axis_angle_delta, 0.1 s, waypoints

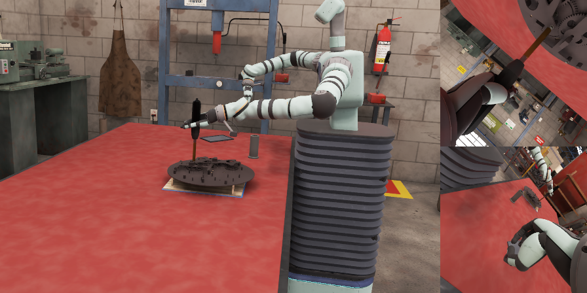R 440 -280 151, 0 0 -100, 0 100 0, 1, tips 15 29 90, 15 50 92, 6 37 62. L 573 523 200, 64 76 -13, -73 65 23, 0, tips 20 -57 97, 16 -61 104, 4 -34 103. Base. Camera 225 1936 501, 15 -96 -25, -98 -17 5

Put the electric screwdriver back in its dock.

right position: 0.0 0.0 0.0; rotation: -0.04 -0.94 0.34 0.9; thumb: 0.0 0.0 0.1; index: 0.1 -0.1 -0.1; middle: 0.0 0.0 0.0
left position: -0.1 0.0 0.7; rotation: 0.29 0.18 -0.94 0.6; thumb: 0.2 -1.8 -1.4; index: 0.0 1.1 -0.3; middle: 0.0 0.3 -0.2
base: 0.0 -0.1 0.0
